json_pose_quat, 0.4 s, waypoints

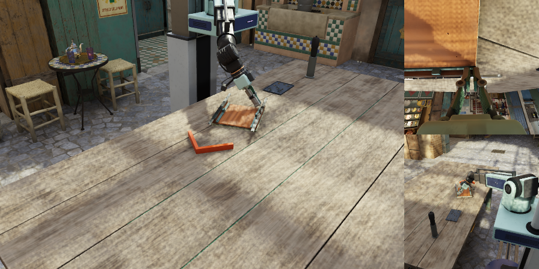R 590 -399 43, 52 23 -82, -41 91 0, 6. Base. Camera 1290 -1474 610, -60 63 -50, 73 68 0
{"arm": {"position": [0.590, -0.399, 0.043], "rotation": [0.293, -0.202, 0.932, 0.061], "gripper": 0.006}, "base": [0.000, 0.000, 0.000]}

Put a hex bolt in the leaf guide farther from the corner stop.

{"arm": {"position": [0.591, -0.398, 0.041], "rotation": [0.292, -0.203, 0.933, 0.061], "gripper": 0.003}}
